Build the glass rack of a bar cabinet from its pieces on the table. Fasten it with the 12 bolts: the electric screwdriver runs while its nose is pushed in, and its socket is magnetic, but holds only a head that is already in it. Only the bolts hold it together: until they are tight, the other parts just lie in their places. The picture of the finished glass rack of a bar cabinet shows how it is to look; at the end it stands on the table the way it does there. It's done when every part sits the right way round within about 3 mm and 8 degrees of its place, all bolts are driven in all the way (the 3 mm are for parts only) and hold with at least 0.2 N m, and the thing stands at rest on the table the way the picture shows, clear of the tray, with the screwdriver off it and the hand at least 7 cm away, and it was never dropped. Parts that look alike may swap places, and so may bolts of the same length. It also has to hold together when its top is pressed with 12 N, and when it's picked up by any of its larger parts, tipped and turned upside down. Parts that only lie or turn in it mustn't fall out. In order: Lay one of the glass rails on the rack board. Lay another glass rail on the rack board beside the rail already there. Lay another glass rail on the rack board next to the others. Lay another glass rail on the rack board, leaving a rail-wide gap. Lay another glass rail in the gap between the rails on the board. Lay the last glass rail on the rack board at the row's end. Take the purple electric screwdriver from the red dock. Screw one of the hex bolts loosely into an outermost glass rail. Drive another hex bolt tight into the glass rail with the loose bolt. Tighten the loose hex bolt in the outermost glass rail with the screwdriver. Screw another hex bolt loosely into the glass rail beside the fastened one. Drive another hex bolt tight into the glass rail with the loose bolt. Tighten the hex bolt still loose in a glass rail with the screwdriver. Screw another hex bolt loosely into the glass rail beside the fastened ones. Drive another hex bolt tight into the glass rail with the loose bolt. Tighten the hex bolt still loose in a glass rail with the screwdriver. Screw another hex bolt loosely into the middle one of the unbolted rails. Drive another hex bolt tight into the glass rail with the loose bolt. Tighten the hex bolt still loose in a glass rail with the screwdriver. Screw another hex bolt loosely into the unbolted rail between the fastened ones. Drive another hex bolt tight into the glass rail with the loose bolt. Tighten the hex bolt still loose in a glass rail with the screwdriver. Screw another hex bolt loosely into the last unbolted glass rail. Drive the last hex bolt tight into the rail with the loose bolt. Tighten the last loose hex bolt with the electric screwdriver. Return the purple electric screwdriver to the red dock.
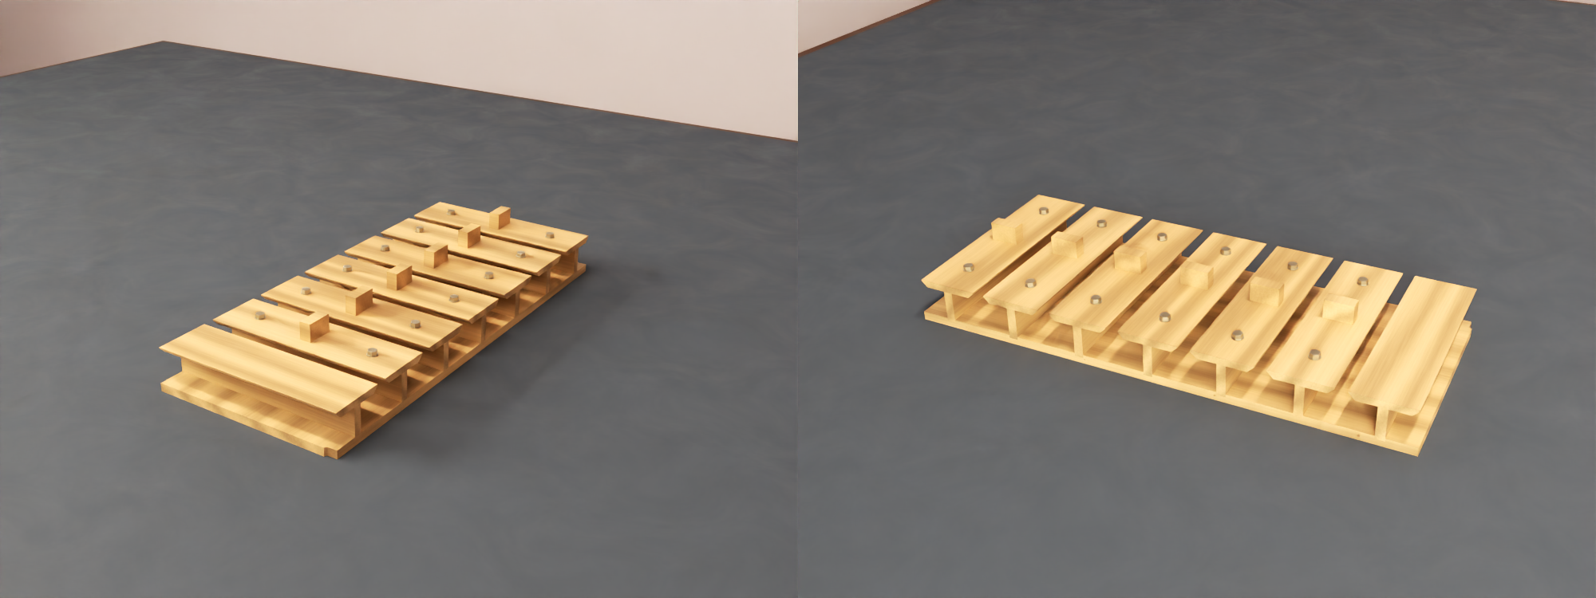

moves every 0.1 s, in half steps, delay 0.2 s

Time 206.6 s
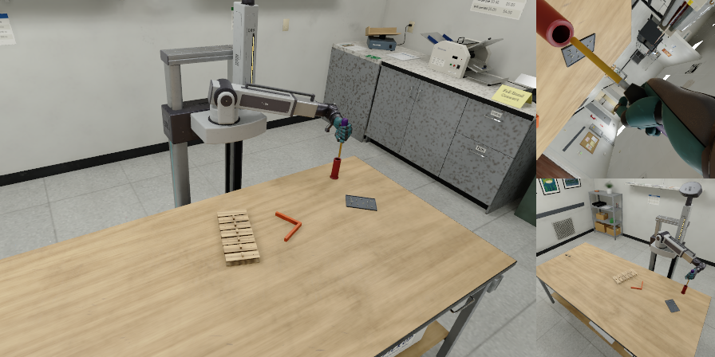C533 R600698655459509409591513460000t535565601i519535579m505529574r492526569l481529569e572681705

hold
Rr499500493l503500482
hold
Ri500498497
Rl503500481
hold
Rl503499481
hold
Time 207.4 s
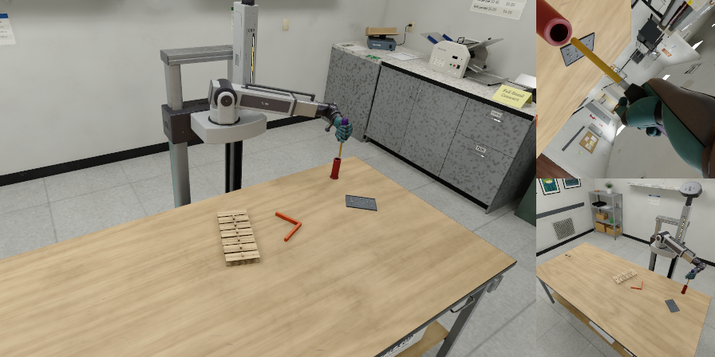C533 R600698655459509409591513460000t535565602i519535579m505529574r491526569l481529569e572682705

Rr500501493
Rl502499481
hold
hold
Rt497505496
Rl503500480
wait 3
Rl502499480
hold
Rt498504498
hold
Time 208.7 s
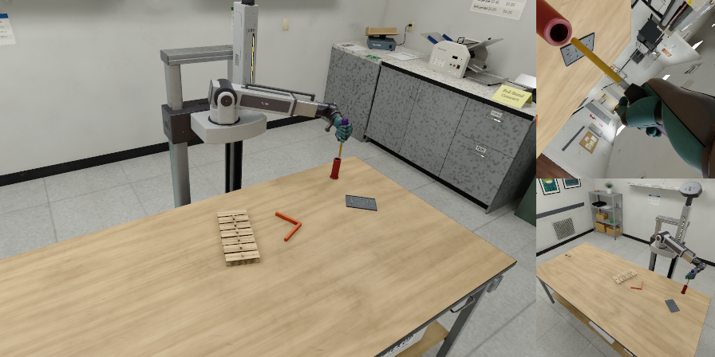C533 R600698655459509409591513460000t534566601i519535578m505529574r492526568l481528568e572682705

hold
Rl503500480
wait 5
Rr499502493
hold
Rl502499480
Rt499504498
hold
hold
Rt498504497
Rr500501492
hold
hold
hold
Rl502499479
hold
hold
Rr500501493
hold
hold
hold
hold
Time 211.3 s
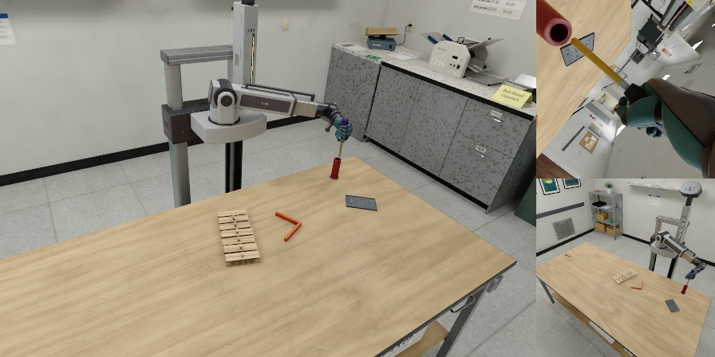C533 R600698655459509409591513460000t534565602i519535578m505529574r492526568l481527568e572682705

Rt498503498
hold
hold
hold
Rl501499480
hold
hold
Rl502499480
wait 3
R499496497500498500500
R502486501496494505500
R504478506489488511500l502500479
R506486511481478520500
R508500516473472528500
R508508516469472533500
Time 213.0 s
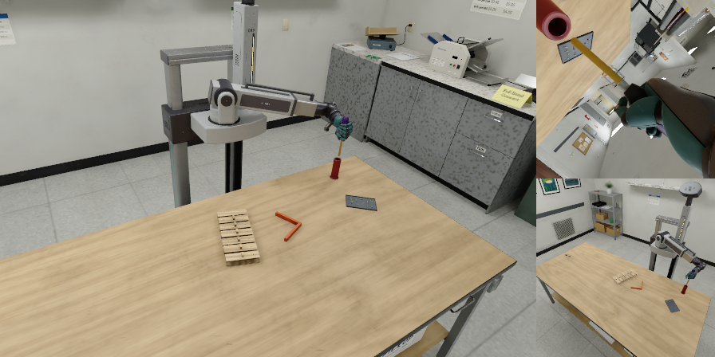C533 R601695656465500406592517466000t534565602i519535578m505529574r492526568l481527568e569683706

R509512515467472534500
R509512515467472534500
R508512516465474531500
R509512515465476531500
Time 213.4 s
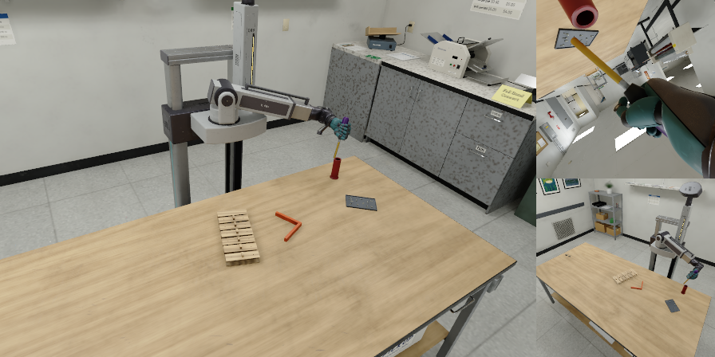C533 R605696660490470405592533480000t534565602i519535578m505529574r492526568l481527568e561692707

R510512513465476533500l502500480
R508510512463478532500t498504498
R507508514461480531500
R510508513461480531500
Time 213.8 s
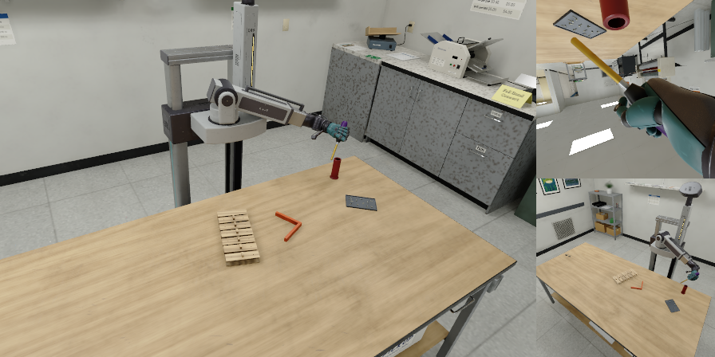C533 R608698665517445418585550484000t534565602i519535578m505529574r492526568l481527568e554701705

R511508511459480531500
R509508510459482531500
R511508511457484530500
R511508511457484530500r499500493
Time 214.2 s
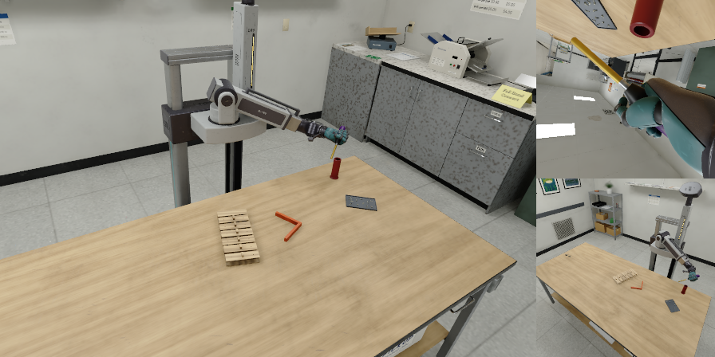C533 R611700669543430443574563477000t534565602i519535578m505529574r492526568l481527568e549706701

R512506512455484529500t498504497
R512504512454486527500
R512504512454486527500
R514504512454486527500
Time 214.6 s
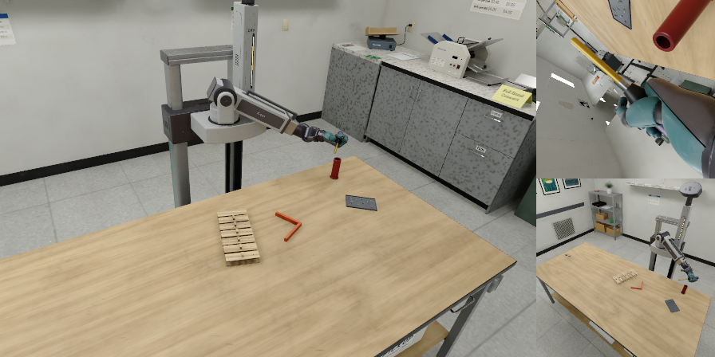C533 R615701674563427475563568462000t534565602i519535578m505529574r491526568l480527568e545708695

R514502512453486524500
R514502512452488521500r500501493
R514502512452488521500
R515504511452488521500
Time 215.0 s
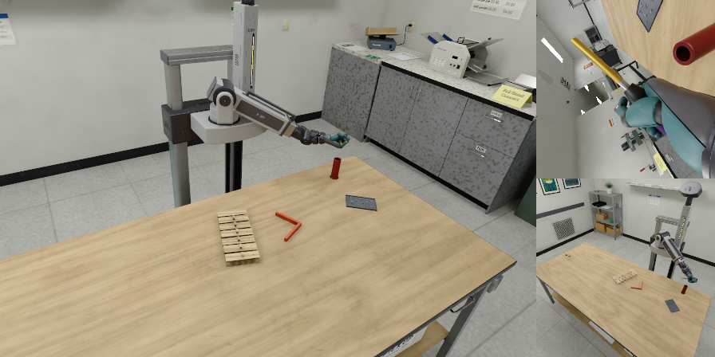C533 R618703678577437507556562444000t534566601i519535578m505529574r491526568l480527568e544707690

R513508510454488518500t499504498
R510518508466492514500
R505526504479494509500r501501493
R502516501490496504500t499503498
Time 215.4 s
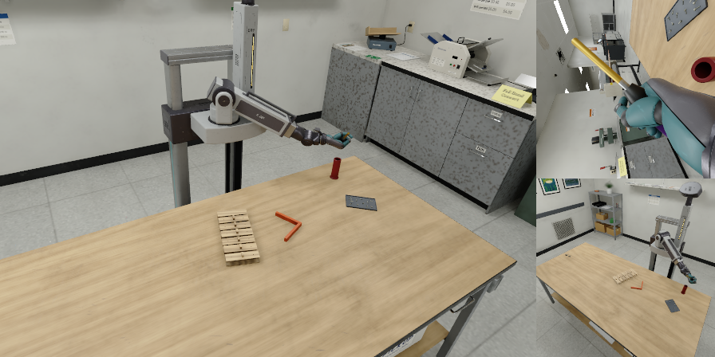C533 R622706683583455533553547429000t535566602i519535578m505529574r491526568l480527568e544707686

R501504498
hold
hold
Rr500501493
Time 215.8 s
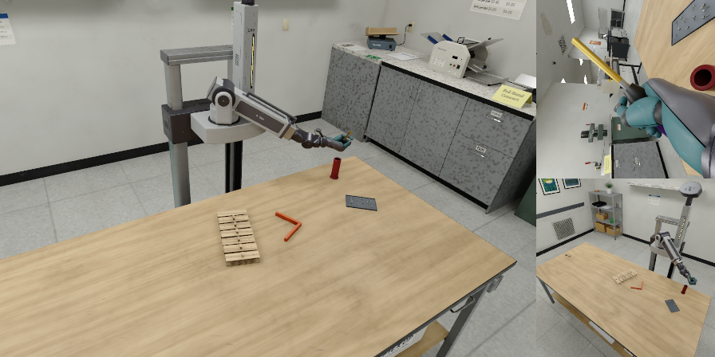C533 R622709684583459538554543428000t535566602i519535578m505529574r492526568l480527568e544708685

hold
hold
hold
Rr499501493
hold
Rl502500481
hold
hold
hold
Rr500501493
hold
hold
hold
hold
hold
hold
Rt498502498
Rr501501493
hold
hold
hold
Rt499503499
Rr500501493
hold
hold
hold
Rr499501493
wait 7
Rr500501493
Rt499504498
hold
hold
hold
Rt499503497
hold
Rr501501493
Rt499503498l502500482
hold
hold
hold
hold
Rt499503499r500501493
hold
Rr499501493
hold
hold
Rl503500482
hold
hold
hold
Rl502500482
hold
hold
hold
hold
hold
hold
Rr500500493
hold
hold
hold
Rt498503497r501501493
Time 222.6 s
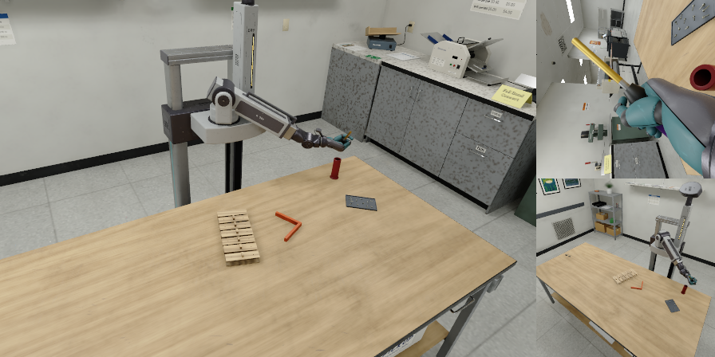C533 R622709684583459538554543428000t535566601i519535578m505529574r492526568l480527568e544708685

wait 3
Rt499502499
Rr500501493
hold
R499484497
R501460498499502502500
R508436497502502501500t499502499r499501493
R517418496509502499500t499502500
R520422493521504496500
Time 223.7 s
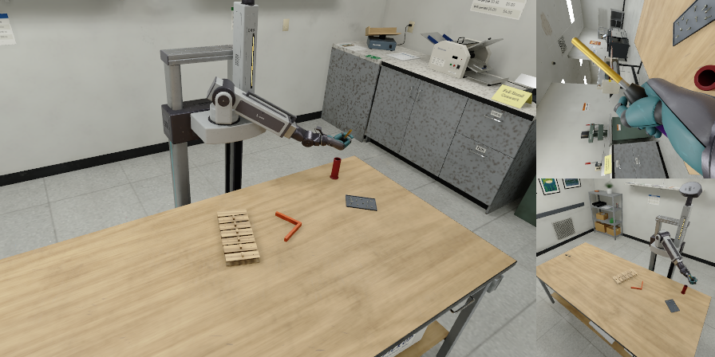C533 R623703684584460537553543427000t535565601i519534578m505529574r492526568l480527568e544702685

R512442492540506493500
R503466488551508491500
R495484485554510490500
R491494485554512490500
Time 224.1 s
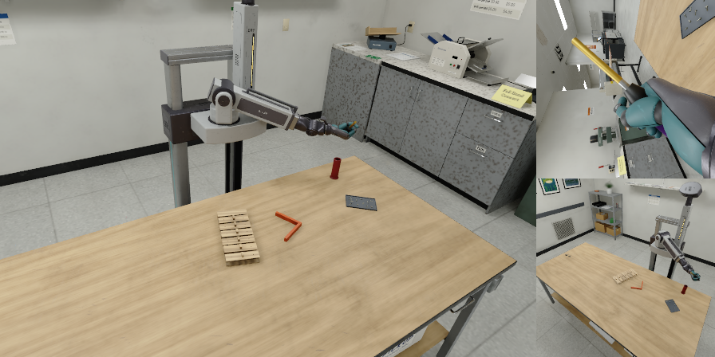C533 R626689682583450524553557437000t535565602i519534578m505529574r491526568l480527568e547692688

R488498486554512490500t499504498
R486502486552512489500
R486504486552512489500
R487508484553514487500r500501493l502500483
